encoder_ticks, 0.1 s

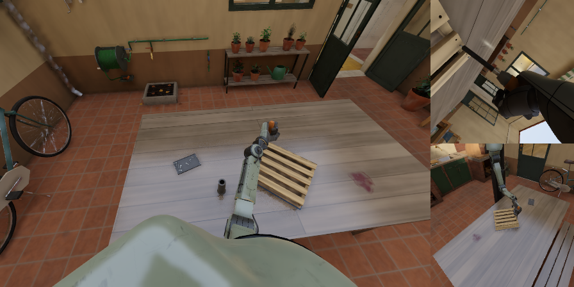R joints -34 20 80 -62 -25 -31, 769 304 206, 90 -43 -2, 42 90 -5, 0, tips 44 76 123, 27 49 78, 7 48 77, -14 45 70. Torso joints 629. Base. Head 50 50. Camera 80 59 845, 41 49 -77, 76 -64 0
1661,2276,2954,1343,1764,1699,0,44,76,123,27,49,78,7,48,77,-14,45,70,629,0,0,2048,2616,2617

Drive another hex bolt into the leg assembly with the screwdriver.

1664,2276,2956,1356,1765,1690,0,43,78,122,27,56,71,7,56,72,-13,48,67,629,0,0,2048,2614,2617
